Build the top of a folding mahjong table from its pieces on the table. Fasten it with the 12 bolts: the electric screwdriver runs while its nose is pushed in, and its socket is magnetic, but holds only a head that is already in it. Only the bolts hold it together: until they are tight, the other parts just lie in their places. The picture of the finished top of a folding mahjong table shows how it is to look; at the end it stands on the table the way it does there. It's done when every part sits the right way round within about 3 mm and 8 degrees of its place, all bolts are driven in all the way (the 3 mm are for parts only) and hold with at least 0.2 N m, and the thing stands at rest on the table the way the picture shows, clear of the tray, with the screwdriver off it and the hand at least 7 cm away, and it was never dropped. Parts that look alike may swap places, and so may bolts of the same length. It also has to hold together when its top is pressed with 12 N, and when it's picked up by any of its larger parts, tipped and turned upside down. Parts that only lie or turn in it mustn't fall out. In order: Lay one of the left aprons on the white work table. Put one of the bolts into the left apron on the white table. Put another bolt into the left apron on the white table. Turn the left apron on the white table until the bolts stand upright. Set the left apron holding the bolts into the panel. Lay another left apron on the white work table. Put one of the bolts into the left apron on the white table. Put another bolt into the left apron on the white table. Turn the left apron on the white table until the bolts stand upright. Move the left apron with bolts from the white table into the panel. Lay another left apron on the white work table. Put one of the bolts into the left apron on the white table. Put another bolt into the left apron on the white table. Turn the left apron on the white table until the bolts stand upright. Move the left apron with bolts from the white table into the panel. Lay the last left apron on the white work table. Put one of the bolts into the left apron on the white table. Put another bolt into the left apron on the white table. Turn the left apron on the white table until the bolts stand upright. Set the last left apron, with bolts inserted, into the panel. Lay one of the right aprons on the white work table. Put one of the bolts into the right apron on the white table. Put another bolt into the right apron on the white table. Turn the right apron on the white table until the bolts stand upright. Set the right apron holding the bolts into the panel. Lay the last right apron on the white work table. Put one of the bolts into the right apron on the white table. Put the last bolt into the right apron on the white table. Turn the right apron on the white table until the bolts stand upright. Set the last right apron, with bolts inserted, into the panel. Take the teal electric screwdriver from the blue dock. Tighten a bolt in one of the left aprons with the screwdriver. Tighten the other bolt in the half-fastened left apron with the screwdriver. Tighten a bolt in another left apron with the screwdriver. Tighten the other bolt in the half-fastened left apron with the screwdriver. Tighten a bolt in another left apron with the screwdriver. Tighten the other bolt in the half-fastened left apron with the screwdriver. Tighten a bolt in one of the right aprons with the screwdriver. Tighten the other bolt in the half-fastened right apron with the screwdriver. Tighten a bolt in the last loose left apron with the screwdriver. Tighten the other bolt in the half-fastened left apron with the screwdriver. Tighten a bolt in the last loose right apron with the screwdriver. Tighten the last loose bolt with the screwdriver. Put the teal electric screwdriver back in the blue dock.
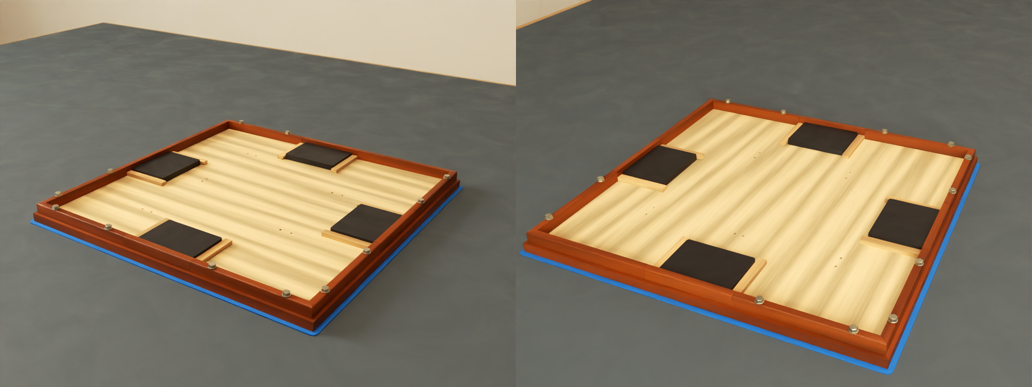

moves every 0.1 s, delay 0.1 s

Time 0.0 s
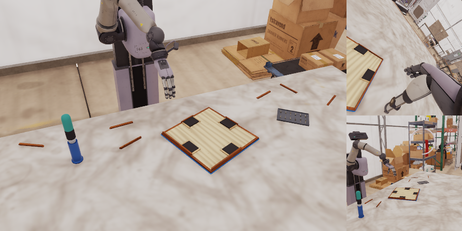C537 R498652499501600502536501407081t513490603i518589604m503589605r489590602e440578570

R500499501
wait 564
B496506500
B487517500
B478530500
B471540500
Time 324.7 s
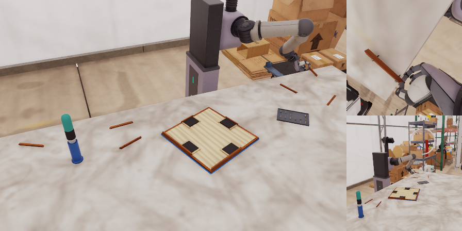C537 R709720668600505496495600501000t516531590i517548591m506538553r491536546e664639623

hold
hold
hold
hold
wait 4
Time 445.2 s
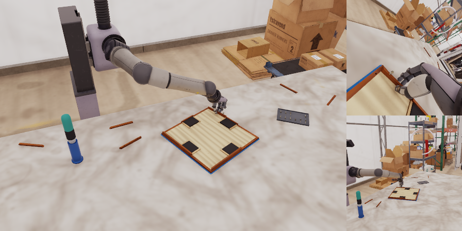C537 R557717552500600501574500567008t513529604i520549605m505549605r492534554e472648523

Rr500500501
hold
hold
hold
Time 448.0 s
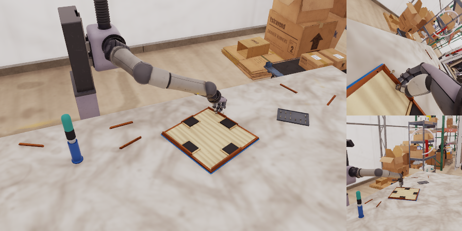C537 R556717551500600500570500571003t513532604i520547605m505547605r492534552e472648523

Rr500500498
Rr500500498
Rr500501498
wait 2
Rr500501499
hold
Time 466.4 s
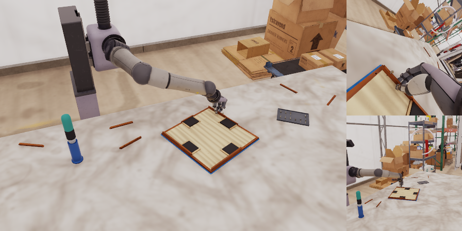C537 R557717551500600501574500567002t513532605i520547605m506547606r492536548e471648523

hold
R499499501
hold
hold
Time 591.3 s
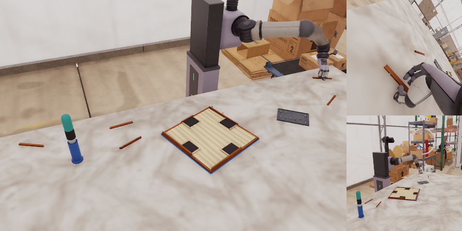C537 R717723640500600501494501400010t515524590i514556591m505536562r492534555e666641624

R495488495500502500500t500504500i501496500
R488486485499506499500t500502500i500498500
R480486474499510498500t500504499i501496499m500500498r500501498e485494471
R472490462499513497500t501506498i501495498m500500497r500500497
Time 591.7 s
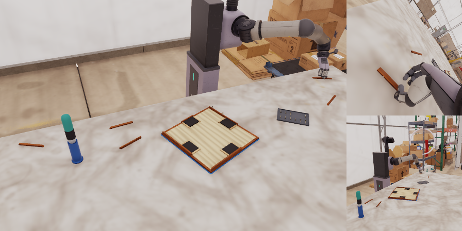C537 R714719636501600501488501401006t515526590i515553591m505536562r492534555e663639619

R466494454499516497500
R463497451499517497500t500504499i500496499m500500497r500500498
R462498450499518497500t500503499m500500497r500500498e464511452
R462499450499518497500t499496502i499503502m500500504r500500503
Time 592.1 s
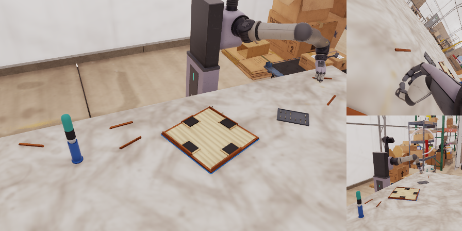C537 R704717621504600500472501404000t515531588i516548589m506536558r492534552e656638607

R462500450498518497500r500500504
R463499450498518497500
R464499452497518497500
R466499455498516497500
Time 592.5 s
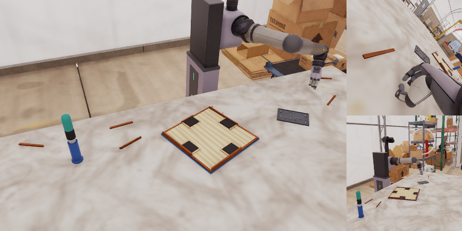C537 R690716601509600496450501414004t515528590i515552591m506536562r492534555e637650588

R468501459497515498500e453550480
R468501458497515498500e458532486
R466500454496517498500e460513489
R464498450496518498500e460505490
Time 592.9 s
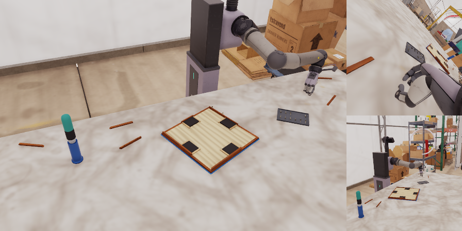C537 R680717586511599492435501424004t514527590i515552591m506536562r492534555e621664581

R463497449496518497500e460503492
R462498450496518498500
R463498451496518498500
R464498451496518498500e470498497
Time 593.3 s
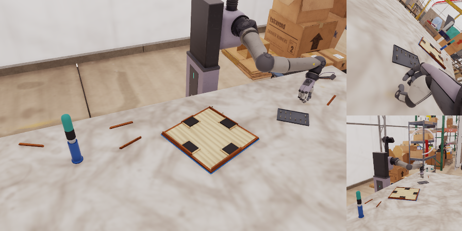C537 R667717568511598486420501440004t514527590i515552591m506536562r492534555e608666579

R465499452496517498500
R468498456496516499500
R472498462497513499500
R479499472498510499500
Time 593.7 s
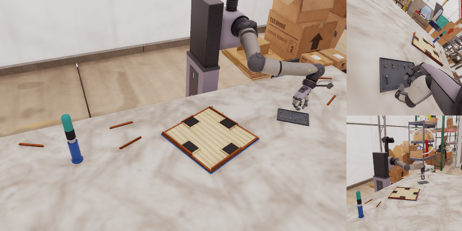C537 R657716553510598481411501455004t514527590i515552591m506536562r492534555e601665578

R486499481498507499500
R492499490
R497499496499502500500
hold
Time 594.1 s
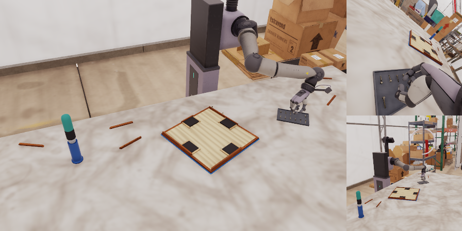C537 R653716546510597479407501463004t514527590i515552591m506536562r492534555e597665578

hold
hold
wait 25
R500501499
R502504494
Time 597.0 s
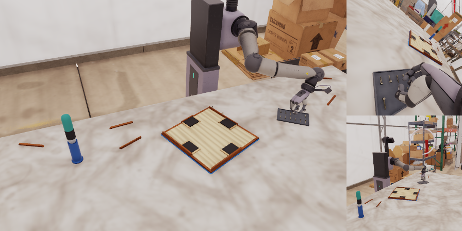C537 R653716546510597478407501463004t514527590i515552591m506536562r492534555e597665578

R504509488
R505515484
R504517485500499500500
R503514490
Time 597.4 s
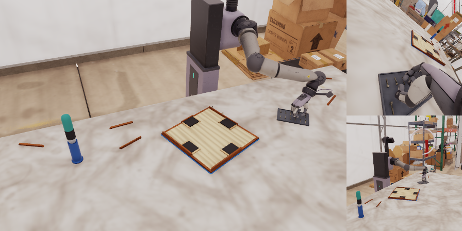C537 R654721541509597479407501463004t514527590i515552591m506536562r492534555e601665578

R501508496
R500504500
hold
hold
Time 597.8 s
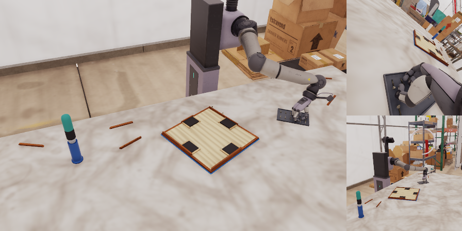C537 R654723540510597478407501462004t515527590i515552591m506536562r492534555e602665578

hold
Rt500499501i500500501
hold
Rt500499502
R501502501
Ri499501502
R501501501i500500501
Rt500502499i500498499m500500499
R500501501t500504498i501495498m500500498r500500498
R500500501t500506497i501494497m500500497
Rm500500497r500500497
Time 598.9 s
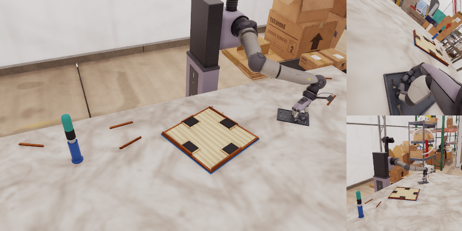C537 R655723540510597479407501462001t515529589i515550590m506536561r492534555e602665578

R500499501t500504499i500497499m500500497
Ri500498500m500500497r500500498
R500500501i500498500r500500498
Rt500502500m500500497r500500498
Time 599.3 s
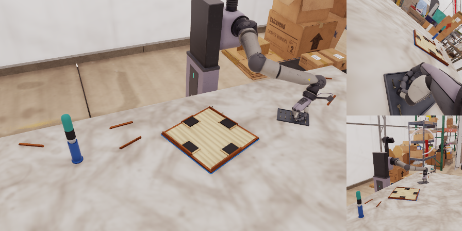C537 R655723540510597479407501462000t515533588i516546589m506536558r492534552e602665578

R500501501t500501501i500499501r500500498
Rt500500501i500500501m500501498r500501498
R500500501t500499501m500501500r500501499
Rt500497502i500502502m500500502r500501501
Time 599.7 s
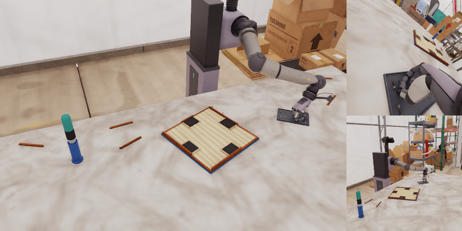C537 R654723540510597478407501462000t515534589i516545590m506537554r492535549e602665578

Rm500500504r500500503
Rm500500504r500499504
Ri499503501m500500504
hold
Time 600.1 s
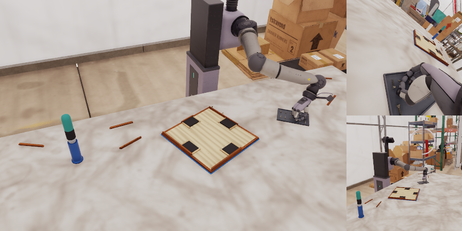C537 R654723540510597479407501462000t515532589i516546591m506537559r492534553e602665578

Ri499502501r500500501
Rt499503501i500497501m499500502r500500502
hold
Rt500504501i501496501
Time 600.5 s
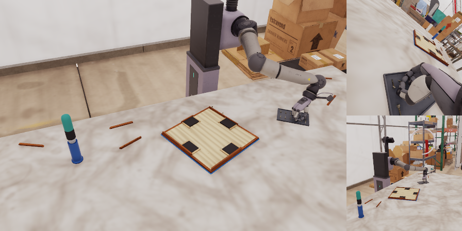C537 R654723540510597478407501462000t515534590i516546592m505536561r492534555e602665578

Rt500499500i500499500m500500501
Rt500502498i500497498m500500499r500500499
Rm500500498r500500498
Rt501503498m500500497
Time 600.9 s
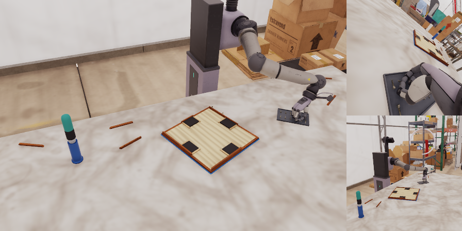C537 R654723540510597479407501462000t514534590i516545591m505536561r492534555e602665578

Rm500500497r500500498
Rr500500498
R500499500m500500498r500500498
R500497500r500501498
R500495500
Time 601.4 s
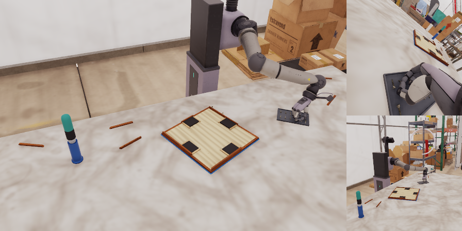C537 R654723540510597479407501462000t515534589i516544591m505536558r492534551e601665578

R500493501t500504499i500497499m500501499
R500492502i501496498m500501498r500500499
R500493501t501505498r500500498
Rt501506497i501494497m500500498
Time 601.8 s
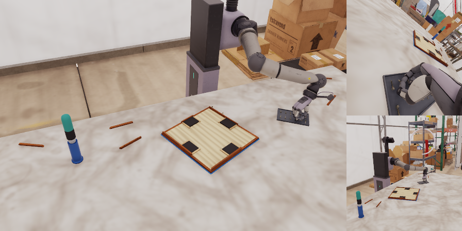C537 R655721540510597479407501462000t515534590i516544591m505537556r492535550e601664578

Rm500500498r500501498
hold
Rm500500498r500501499
hold
hold
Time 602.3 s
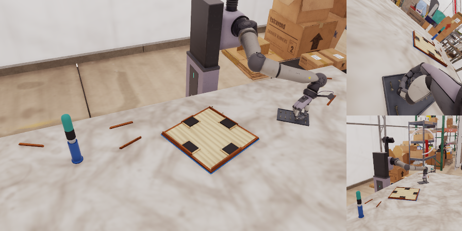C537 R655720540510597479407501462000t515534590i516544592m505537553r492536547e601664578

hold
hold
hold
Rr500500499
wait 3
R501499502t501505497i501495497
R502495503500499500500t501504498i501496498
R504491505500497500500i501497498
R509491512500490501500t500503498m500500501r500500501
R517493521500482501500
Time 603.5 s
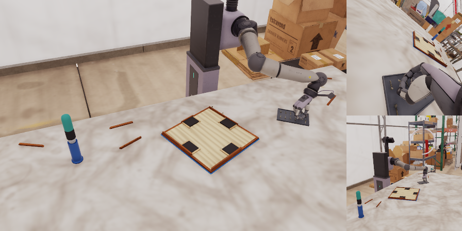C537 R655719540510597479408501461000t515534590i516544592m505537553r492536546e601664578

R523497530500475501500t500502499i500498499m500500502r500499502
R526498534501471501500m500500502r500499502
R527499536501470501500m500500502
R527499536501470501500r500500501
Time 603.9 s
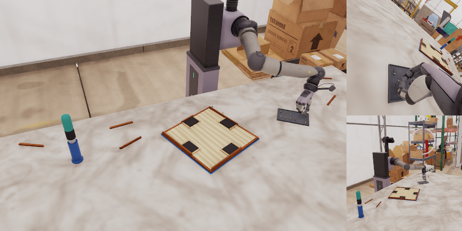C537 R663718551515597483424500435000t515534590i516544592m505537555r492535549e600662578

R528499536501470501500m500500501r500500501
R528499536501470501500m500500501
R528499536501469501500
R528499536501469501500m500500501
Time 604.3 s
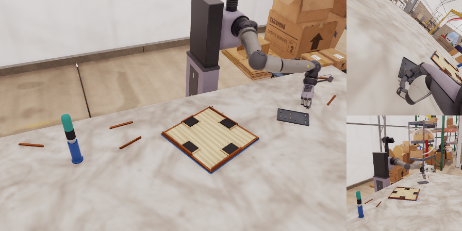C537 R672718563518598490451500413000t515534590i516544592m505537556r492535550e602661578

R529499536501470501500r500500501
R529499536501470501500
R529500536501470501500
R529500536501469501500
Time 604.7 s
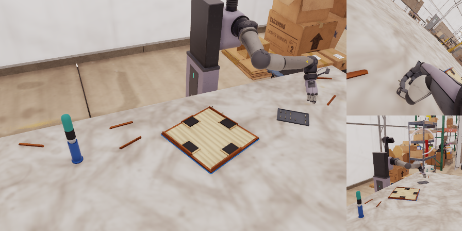C537 R682718576519598498486501401000t515534590i516544592m505537557r492535551e606660578

R529499537500470501500
R529499537500470501500
R528499537500470501500
R529499536500469501500
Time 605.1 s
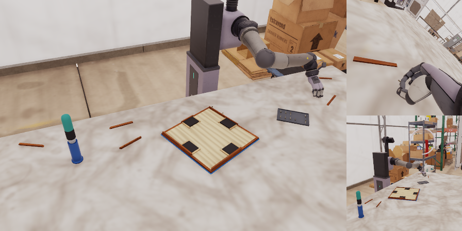C537 R690718587518598504518501402000t515534590i516544592m505537557r492535551e610659578

R529499536499469501500
R530499535499470501500
R529499536499470501500
R529499536500470501500
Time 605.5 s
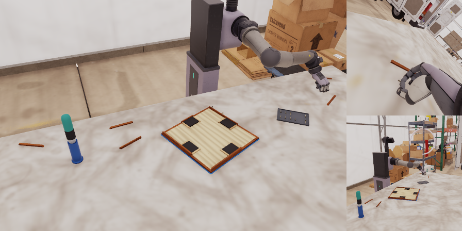C537 R702718601513599510556501417000t515534590i516544592m505537557r492535551e618658580

R528499537500470500500
R529499537500470500500
R529498537499469500500
R529498537499469500500
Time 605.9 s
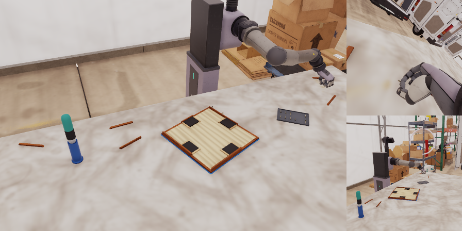C537 R710718612508599513579501439000t515534590i516544592m505537557r492535551e624657582

R528499537499470500500
R528500537499470500500
R526502534499473500500
R523504530499476500500
